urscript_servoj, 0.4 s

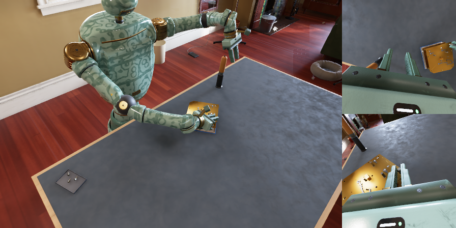R joints 64 -8 -54 39 119 -56 116, 591 177 111, 8 93 -36, 100 -8 0, 11. L joints 99 77 -70 110 121 -121 76, 483 438 309, 30 14 -94, 10 -99 -12, 33. Torso joints 284. Base. Camera 1026 -527 866, -54 50 -68, 68 74 0
servoj([1.1213, -0.1402, -0.9360, 0.6724, 2.0853, -0.9832, 2.0224]) # right
rq_move(230) # right
servoj([1.7258, 1.3356, -1.2188, 1.9188, 2.1063, -2.1046, 1.3323]) # left
rq_move(179) # left
set_torso([0.284])
set_base([0.000, 0.000, 0.0000])

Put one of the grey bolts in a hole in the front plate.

servoj([1.1165, -0.1495, -0.9279, 0.6463, 2.0888, -0.9863, 1.9970]) # right
rq_move(255) # right
servoj([1.7258, 1.3342, -1.2192, 1.9173, 2.1062, -2.1057, 1.3323]) # left
set_base([0.000, 0.000, 0.0001])
